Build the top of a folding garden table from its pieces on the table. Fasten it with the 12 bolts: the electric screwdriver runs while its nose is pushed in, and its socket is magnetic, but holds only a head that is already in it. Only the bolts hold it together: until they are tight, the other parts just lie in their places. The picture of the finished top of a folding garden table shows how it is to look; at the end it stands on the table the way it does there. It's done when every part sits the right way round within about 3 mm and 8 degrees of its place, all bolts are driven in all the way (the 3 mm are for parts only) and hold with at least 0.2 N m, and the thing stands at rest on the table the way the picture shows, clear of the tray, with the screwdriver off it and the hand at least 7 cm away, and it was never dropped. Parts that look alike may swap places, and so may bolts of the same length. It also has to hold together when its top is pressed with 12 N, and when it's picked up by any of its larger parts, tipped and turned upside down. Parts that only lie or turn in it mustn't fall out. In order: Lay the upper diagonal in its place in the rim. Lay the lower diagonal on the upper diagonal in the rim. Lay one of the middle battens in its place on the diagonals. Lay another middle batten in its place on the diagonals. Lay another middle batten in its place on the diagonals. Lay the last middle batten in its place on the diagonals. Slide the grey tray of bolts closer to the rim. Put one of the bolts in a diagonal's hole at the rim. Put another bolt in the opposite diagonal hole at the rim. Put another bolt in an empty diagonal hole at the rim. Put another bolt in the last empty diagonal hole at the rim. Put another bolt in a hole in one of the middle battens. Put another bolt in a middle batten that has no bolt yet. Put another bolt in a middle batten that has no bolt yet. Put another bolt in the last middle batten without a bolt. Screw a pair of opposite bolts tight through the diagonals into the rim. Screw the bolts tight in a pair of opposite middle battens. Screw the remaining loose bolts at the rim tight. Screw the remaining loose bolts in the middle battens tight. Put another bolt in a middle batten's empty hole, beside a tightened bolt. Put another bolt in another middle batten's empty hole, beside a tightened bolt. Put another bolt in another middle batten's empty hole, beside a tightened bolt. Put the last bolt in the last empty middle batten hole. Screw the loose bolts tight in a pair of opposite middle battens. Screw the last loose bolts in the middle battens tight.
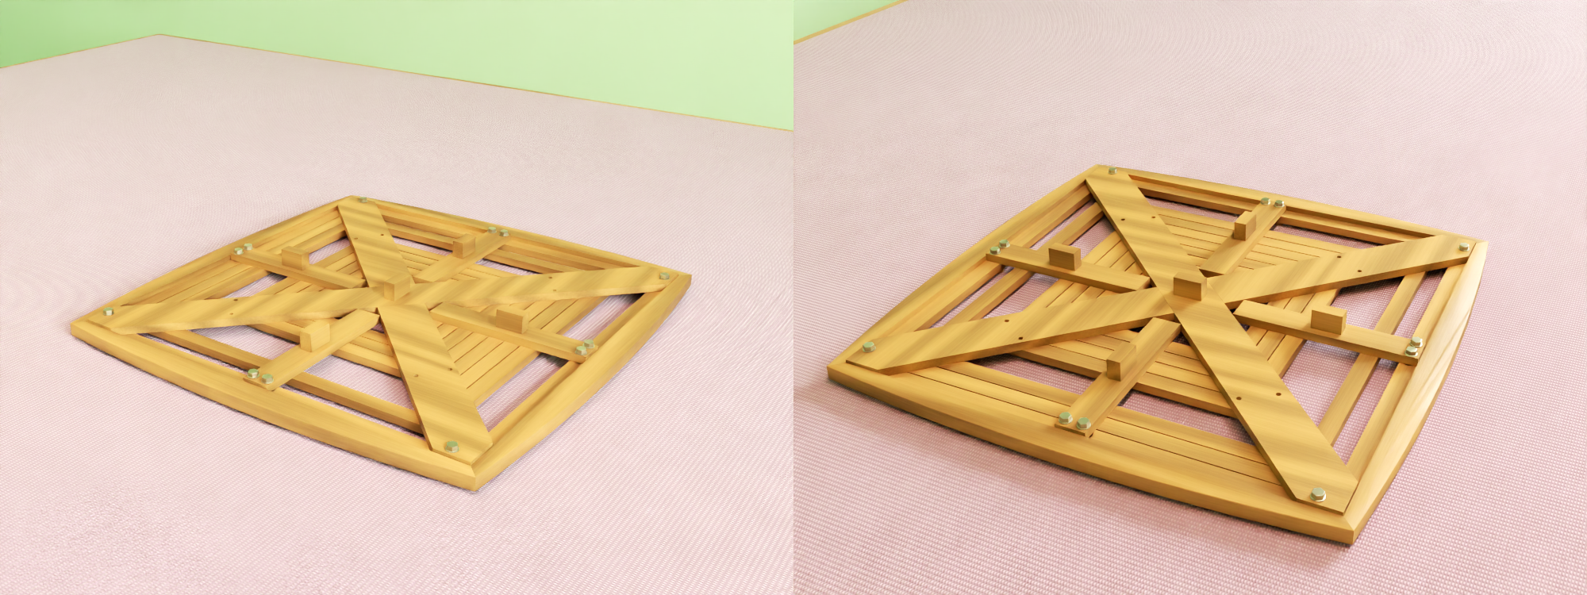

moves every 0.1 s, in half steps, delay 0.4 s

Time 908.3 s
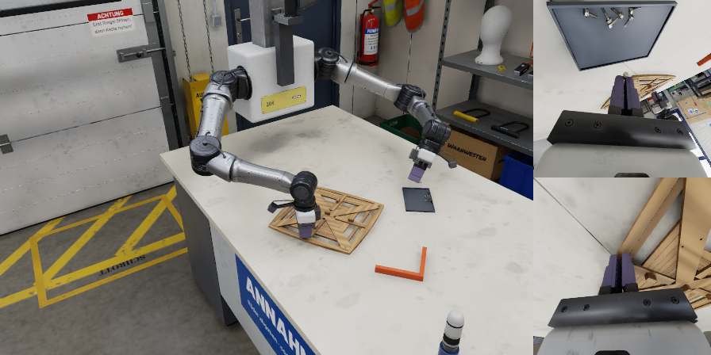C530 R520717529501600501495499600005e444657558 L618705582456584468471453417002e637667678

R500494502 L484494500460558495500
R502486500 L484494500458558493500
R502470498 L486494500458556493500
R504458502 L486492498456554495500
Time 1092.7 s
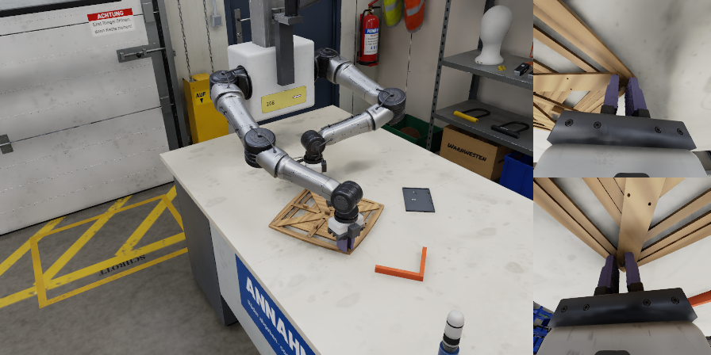C530 R549718511501600499580500559014e487655563 L532719601499600501489499599014e606653630

R502500500500388500500 L500500500500388500500
R502500500500388500500 L500500500500388500500
R500500500500388500500 L500500500500388500500e496532512
R500500500500388500500 L500500500500388500500
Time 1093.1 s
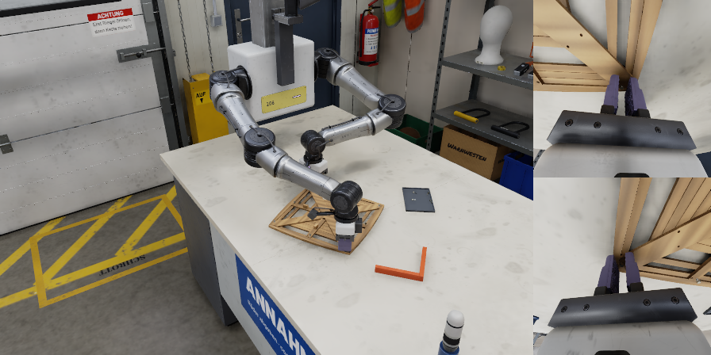C530 R549718512501600500507500600014e486655563 L532719601498600499417499556014e607660633

R500500500500388500500 L500500500500388500500
R500500500500388500500 L500502500500388500500e492536514
R500500500500388500500 L500502500500388500500
R500500500500388502500 L500500500500388500500
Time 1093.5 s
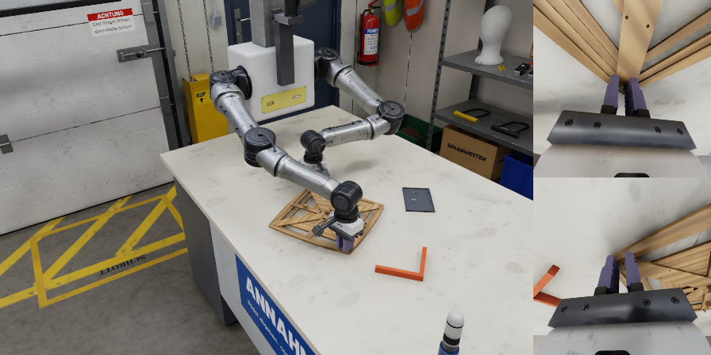C530 R549718513501600501429500571014e487655563 L533719602499600498403499474014e606668636

R500500500500388502500 L500500500500388500500
R500500500500404500500 L500500500500406500500e488532514
R500500500500448500500 L500500500500450500500
hold
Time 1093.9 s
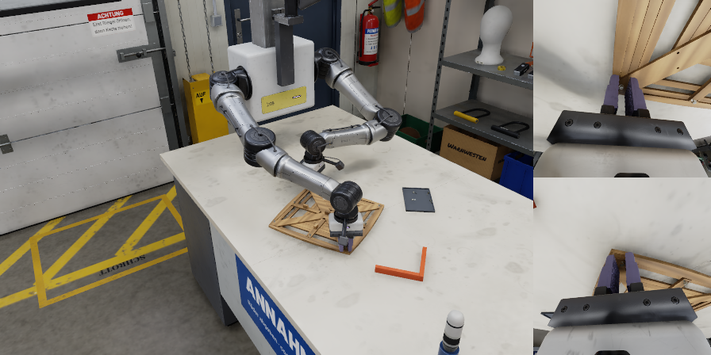C530 R548718513500600501400501493014e486654563 L533719603501600499456499410014e605676639

L500500500
L500500500500500500500
hold
hold
